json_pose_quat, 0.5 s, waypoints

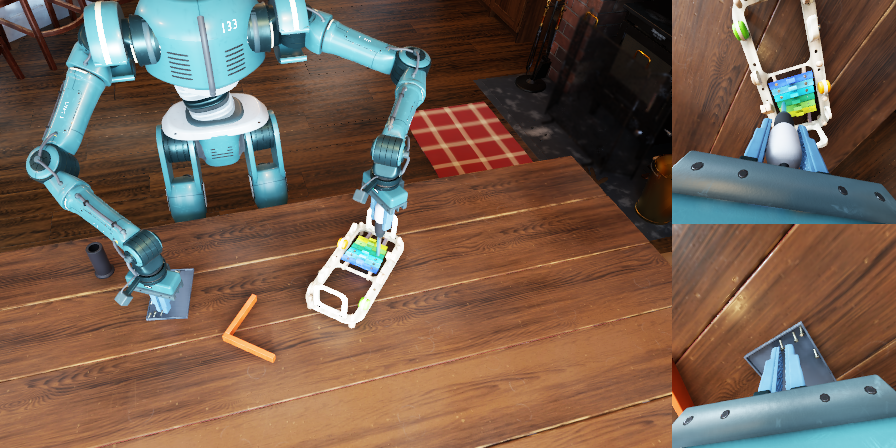R 507 -202 24, 0 -1 -100, -50 -86 1, 6. L 489 334 167, 0 1 -100, -95 -31 0, 34. Base. Camera 1309 -23 1074, -66 20 -72, 26 96 2
{"right": {"position": [0.507, -0.202, 0.024], "rotation": [0.004, 0.966, -0.260, 0.002], "gripper": 0.006}, "left": {"position": [0.489, 0.334, 0.167], "rotation": [0.004, -0.809, 0.588, 0.004], "gripper": 0.034}, "base": [0.000, 0.000, 0.000]}

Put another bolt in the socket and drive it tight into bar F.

{"right": {"position": [0.503, -0.198, 0.024], "gripper": 0.000}, "left": {"position": [0.489, 0.334, 0.168], "rotation": [0.004, -0.809, 0.588, 0.003], "gripper": 0.000}}
